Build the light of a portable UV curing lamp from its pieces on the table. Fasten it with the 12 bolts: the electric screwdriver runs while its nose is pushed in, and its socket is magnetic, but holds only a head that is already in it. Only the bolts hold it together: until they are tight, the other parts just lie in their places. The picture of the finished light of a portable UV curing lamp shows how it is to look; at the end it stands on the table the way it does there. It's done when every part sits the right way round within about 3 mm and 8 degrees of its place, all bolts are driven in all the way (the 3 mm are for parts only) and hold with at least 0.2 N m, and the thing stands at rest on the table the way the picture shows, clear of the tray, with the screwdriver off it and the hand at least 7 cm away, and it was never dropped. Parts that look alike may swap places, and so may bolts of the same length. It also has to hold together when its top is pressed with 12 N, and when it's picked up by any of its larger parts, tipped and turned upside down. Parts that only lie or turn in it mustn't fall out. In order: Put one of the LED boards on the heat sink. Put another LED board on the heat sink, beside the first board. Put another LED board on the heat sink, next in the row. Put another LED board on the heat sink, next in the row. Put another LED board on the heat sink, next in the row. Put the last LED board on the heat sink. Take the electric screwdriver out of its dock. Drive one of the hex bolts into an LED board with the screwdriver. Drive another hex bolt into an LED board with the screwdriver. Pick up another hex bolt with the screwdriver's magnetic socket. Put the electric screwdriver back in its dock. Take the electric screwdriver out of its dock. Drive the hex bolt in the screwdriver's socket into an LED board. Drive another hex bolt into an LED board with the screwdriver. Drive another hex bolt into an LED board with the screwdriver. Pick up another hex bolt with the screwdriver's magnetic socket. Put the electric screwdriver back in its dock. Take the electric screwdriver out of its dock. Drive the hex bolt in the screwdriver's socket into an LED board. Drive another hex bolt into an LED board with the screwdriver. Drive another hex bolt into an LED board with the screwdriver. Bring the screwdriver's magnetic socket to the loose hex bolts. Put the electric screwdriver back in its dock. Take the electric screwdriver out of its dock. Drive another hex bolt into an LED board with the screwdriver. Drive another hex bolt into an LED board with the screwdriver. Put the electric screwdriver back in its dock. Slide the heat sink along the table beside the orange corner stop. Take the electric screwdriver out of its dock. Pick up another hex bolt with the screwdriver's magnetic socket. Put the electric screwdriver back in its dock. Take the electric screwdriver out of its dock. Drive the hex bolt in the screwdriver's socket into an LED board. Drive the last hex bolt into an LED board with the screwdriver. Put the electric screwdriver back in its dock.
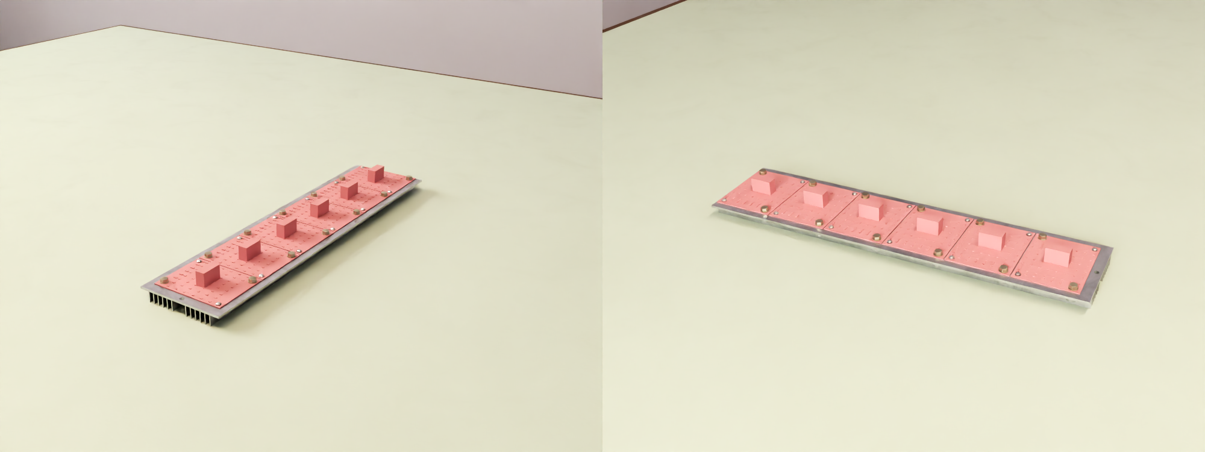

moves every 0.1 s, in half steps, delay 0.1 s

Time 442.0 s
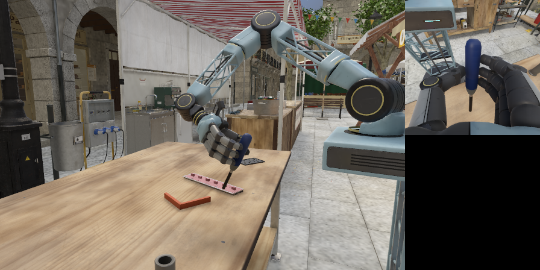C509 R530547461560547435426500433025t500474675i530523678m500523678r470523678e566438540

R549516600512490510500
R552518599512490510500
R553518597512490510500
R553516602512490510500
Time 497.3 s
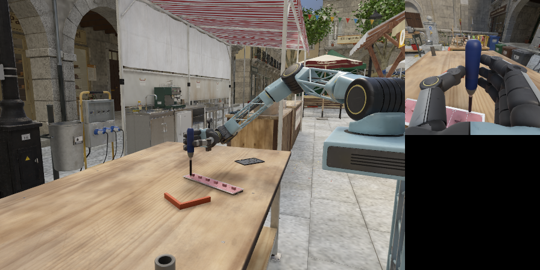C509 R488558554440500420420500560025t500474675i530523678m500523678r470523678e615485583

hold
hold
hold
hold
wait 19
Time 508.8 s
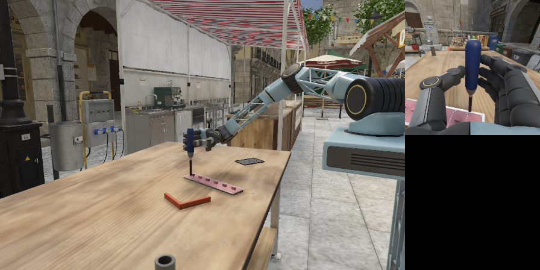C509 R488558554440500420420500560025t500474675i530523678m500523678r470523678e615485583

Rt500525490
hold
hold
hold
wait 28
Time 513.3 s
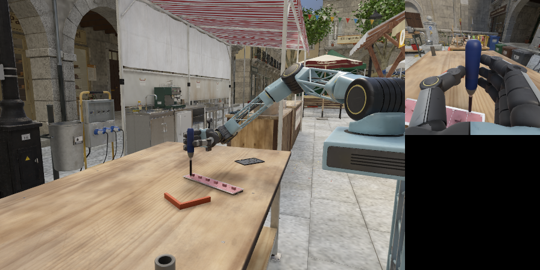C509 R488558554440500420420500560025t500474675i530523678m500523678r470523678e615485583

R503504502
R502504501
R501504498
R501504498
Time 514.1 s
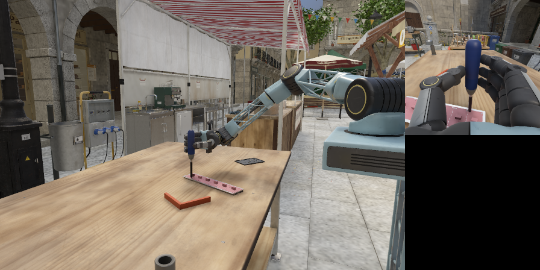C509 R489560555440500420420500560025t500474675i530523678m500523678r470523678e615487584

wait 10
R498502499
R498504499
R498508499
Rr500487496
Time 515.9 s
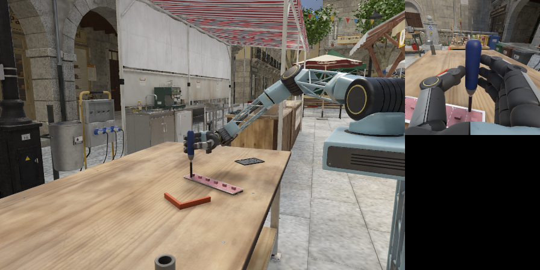C509 R488561555440500420420500560025t500474675i530523678m500523678r470523678e615487584

hold
hold
hold
R500506500
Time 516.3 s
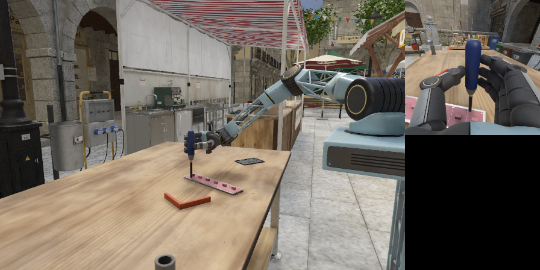C509 R489561555440500420420500560025t500474675i530523678m500523678r470523678e615487584

hold
hold
hold
R500506500
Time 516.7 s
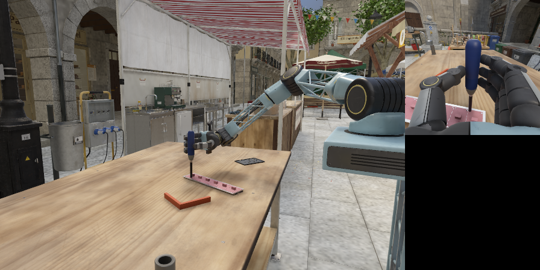C509 R489561555440500420420500560025t500474675i530523678m500523678r470523678e615488584

hold
hold
R500506500
hold
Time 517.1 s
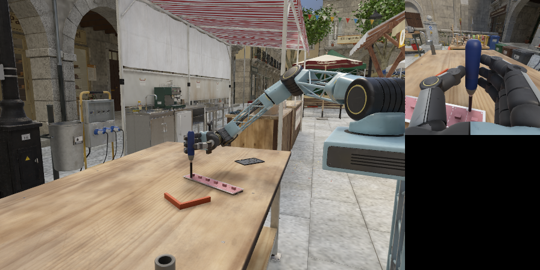C509 R489561555440500420420500560025t500474675i530523678m500523678r470523678e615488584

hold
R500506500
hold
hold
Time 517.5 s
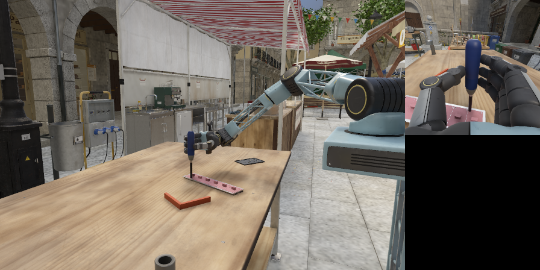C509 R489561555440500420420500560025t500474675i530523678m500523678r470523678e615488584

hold
R500506500
hold
hold
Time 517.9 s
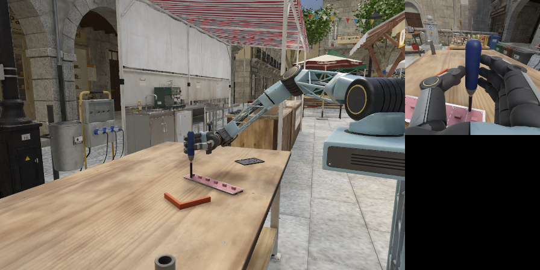C509 R489562555440500420420500560025t500474675i530523678m500523678r470523678e615488584

R500506500
hold
hold
R500506500
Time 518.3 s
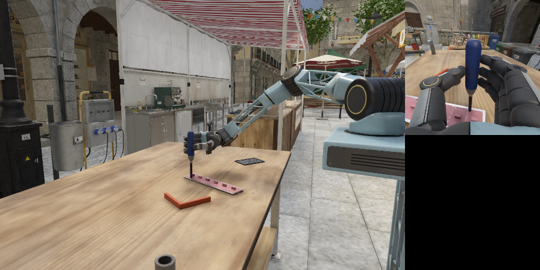C509 R489562555440500420420500560025t500474675i530523678m500523678r470523678e615488584

hold
hold
R501506498
Rt500523491i500484494r500485495
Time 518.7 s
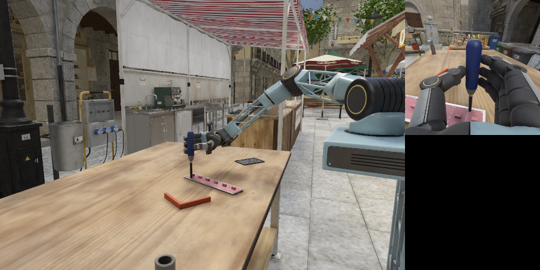C509 R489562555441500419419500559025t500475674i530524679m500524678r470524679e615488584

R500506500
R500506500
hold
Rt500524490r500486495
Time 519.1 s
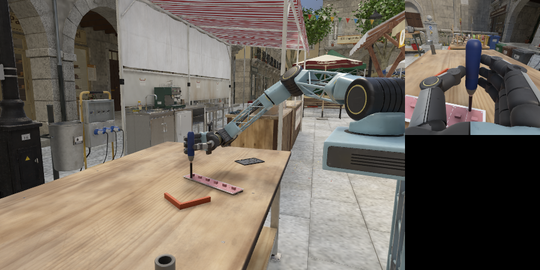C509 R489562555441500420420500559025t500475675i530523678m500523678r470523678e615488584

R500506500
hold
hold
hold
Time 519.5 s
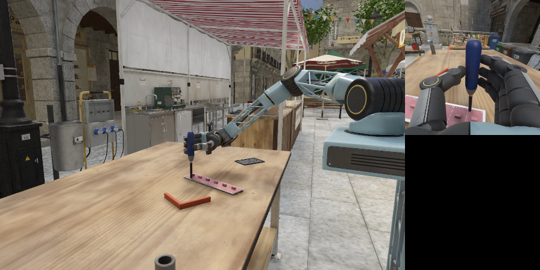C509 R489562555440500420420500560025t500475675i530523678m500523678r470523678e615488584

hold
hold
R500508500
hold
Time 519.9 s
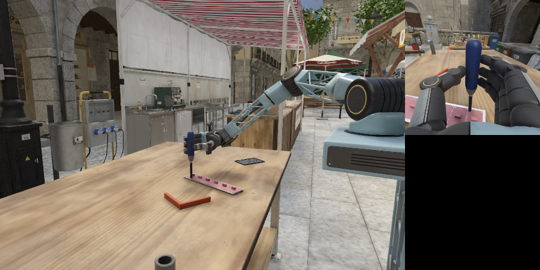C509 R489562555440500420420500560025t500475675i530523678m500523678r470523678e615488584

R500506500
hold
hold
hold
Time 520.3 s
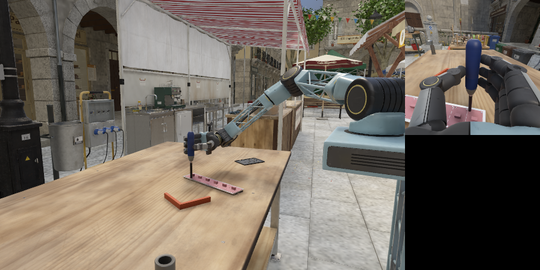C509 R489562555440500420420500560025t500474675i530523678m500523678r470523678e615488584

hold
hold
Re532538509
hold
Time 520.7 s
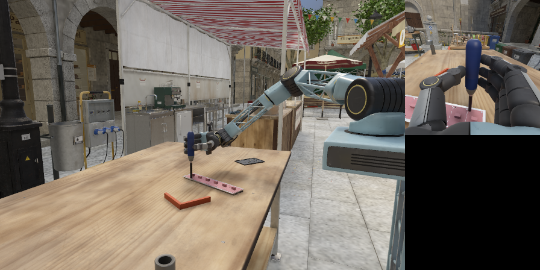C509 R488562555441500420420500559025t500474675i530523678m500523678r470523678e615488584

hold
hold
hold
hold
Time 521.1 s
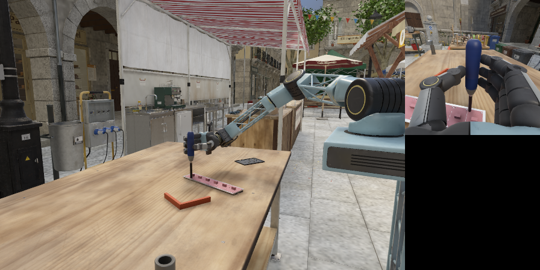C509 R488562555440500420420500560025t500474675i530523678m500523678r470523678e619493585

hold
hold
hold
hold
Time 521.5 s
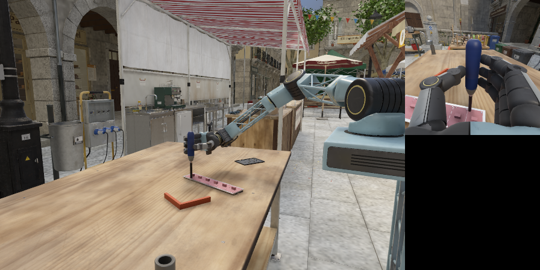C509 R489562555440500420420500560025t500474675i530523678m500523678r470523678e619493585

hold
hold
hold
hold
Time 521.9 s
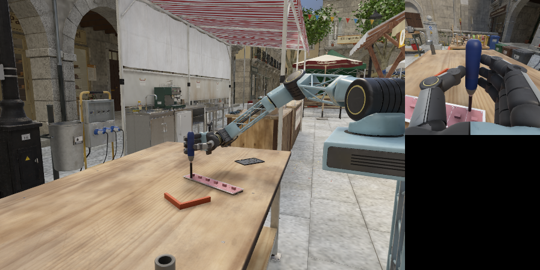C509 R489562555440500420420500560025t500474675i530523678m500523678r470523678e619493585

hold
hold
hold
hold
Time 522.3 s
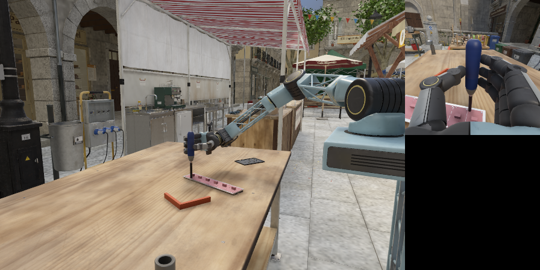C509 R489562555440500420420500560025t500474675i530523678m500523678r470523678e619493585

hold
hold
hold
hold
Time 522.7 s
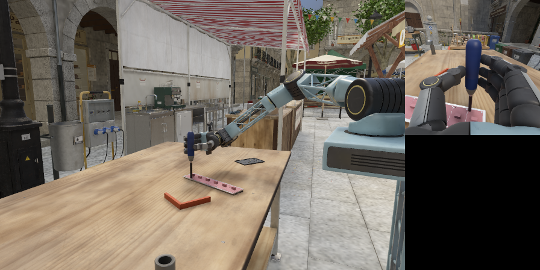C509 R489562555440500420420500560025t500474675i530523678m500523678r470523678e619493585

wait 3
R501506498
R501504498
R502500497502500501500
R506496494504500505500t500524491
R513496487511500509500
R525502476518500517500
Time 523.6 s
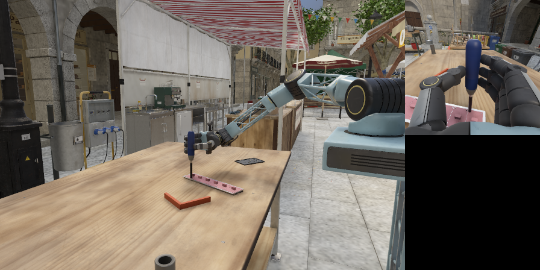C509 R489561554440500420420498560025t500474675i530523678m500523678r470523678e620492585

R534504467525500524500
R535506465526500526500
R532506466524500525500
R525506473520500520500
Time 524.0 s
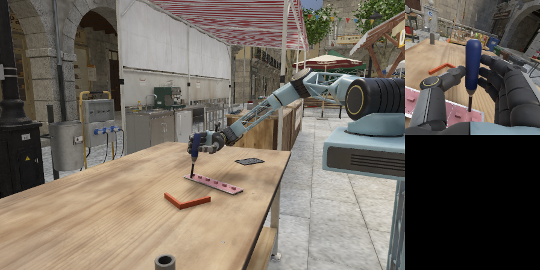C509 R495562548440504420422476558025t500474675i530523678m500523678r470523678e628491586

R517502482515498514500
R510498492m500487496
R506492494503500502500t500525490
R510478492
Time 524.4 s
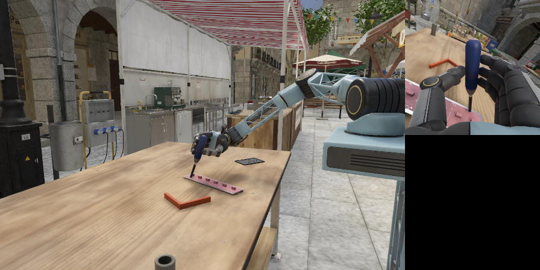C509 R499563544440506420425461554025t500474675i530522678m500523678r470523678e634491586

R514470490502500501500
R512474493
R508484496
hold
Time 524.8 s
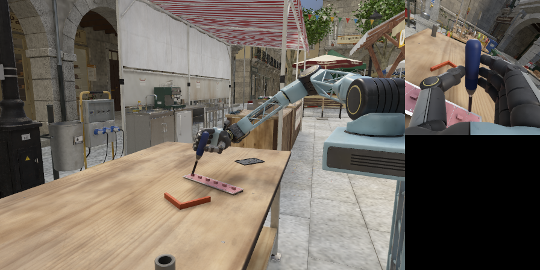C509 R501558542439507421426460554025t500474675i530523678m500523678r470523678e637487585

hold
hold
hold
hold
hold
hold
hold
hold
hold
hold
hold
hold
hold
hold
hold
hold
hold
hold
hold
hold
hold
hold
hold
hold
hold
hold
hold
hold
hold
Ri500486495
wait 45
Rt500525489
hold
hold
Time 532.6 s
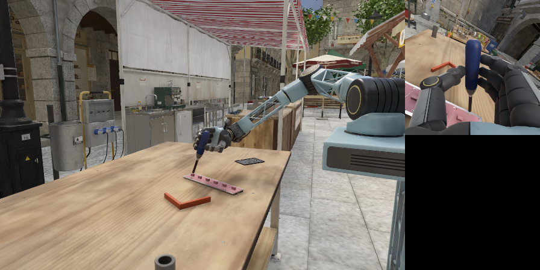C509 R502557542440506421425460554025t500474675i530523678m500523678r470523678e637486585

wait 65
R500498500
R501496503
R508492510502500497500
R516488520506500494500
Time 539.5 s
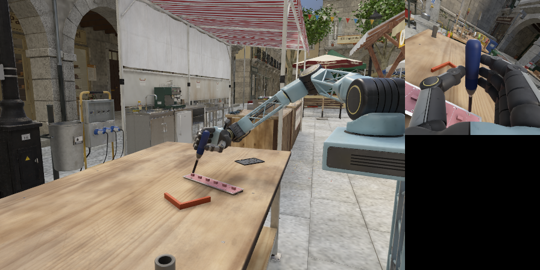C509 R502557542440506421425460554025t500474675i530523678m500523678r470523678e637486585

R523484530509498489500
R528482538513496484500
R529484540518496480500
R525492538524494478500
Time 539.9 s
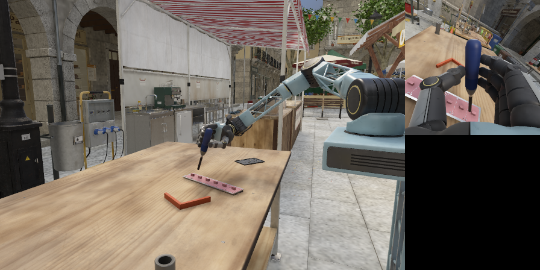C509 R506555548441516421422463550025t500474675i530523678m500523678r470523678e638475583

R524498533525492476500
R525504528528492475500
R529508529530492477500
R535512528529492478500
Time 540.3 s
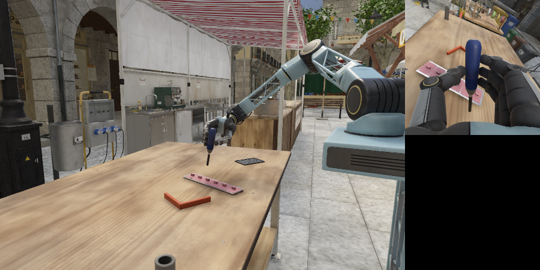C509 R512555556450540423414469540025t500474675i530523678m500523678r470523678e633457577

R537516527530490479500
R538518525530490479500
R542520527531488482500
R548522532530482484500
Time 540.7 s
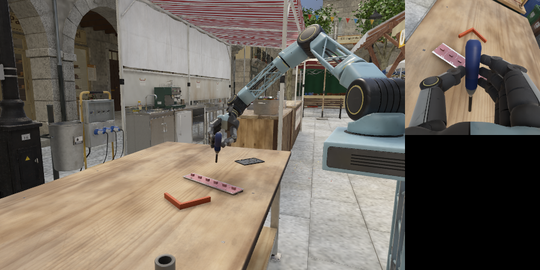C509 R520559562462562432408475529025t500474675i530523678m500523678r470523678e627443569

R557518537526474486500
R565516540520466487500
R576514545517458489500
R584510550514452490500
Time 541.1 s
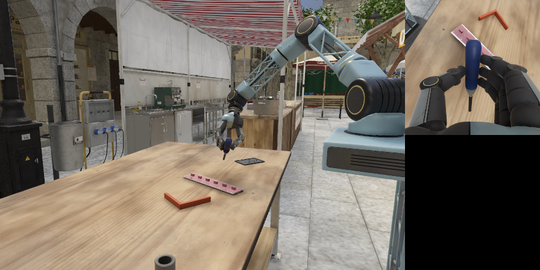C509 R533563570480577440402480507025t500474675i530523678m500523678r470523678e622437565

R588506555513450492500
R591508562514450493500
R591510565513452494500
R590510567513452494500
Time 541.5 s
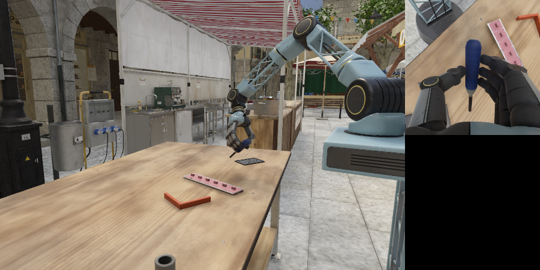C509 R552566582504583445405486472025t500474675i530523678m500523678r470523678e621437565

R586510569514452497500
R581508573514452497500
R578510575513452499500
R575514578513454499500
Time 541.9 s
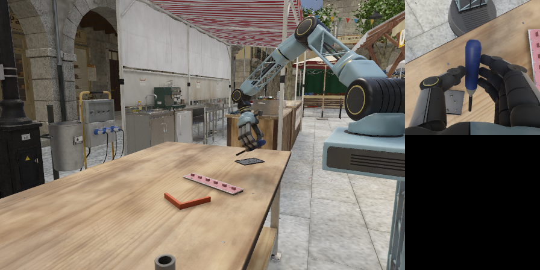C509 R571568597523588458420492440025t500474675i530523678m500523678r470523678e623437565

R572518576513458502500e522504507
R564520571511462502500
R556526561509468501500
R544534550509476501500
